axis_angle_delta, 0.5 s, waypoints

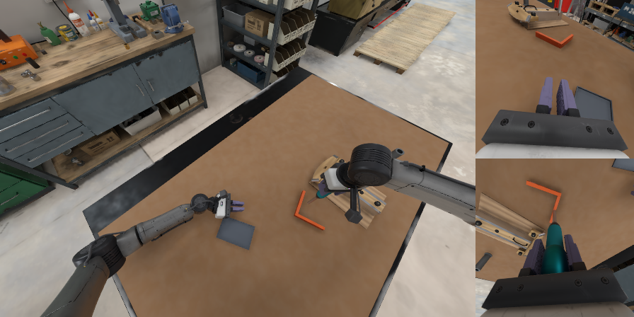R 398 -293 280, 3 1 -100, -1 100 1, 34. L 391 -12 69, 0 -96 -27, -100 0 0, 12. Base. Head 0 60. Camera 227 0 769, 50 0 -87, 0 -100 0

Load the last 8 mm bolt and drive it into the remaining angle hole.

right position: 0.6 -18.9 -0.2; rotation: -0.39 0.45 -0.81 0.2; gripper: 0.0
left position: 0.0 0.0 0.0; rotation: -0.28 0.31 0.91 0.1
base: 0.0 0.0 0.0
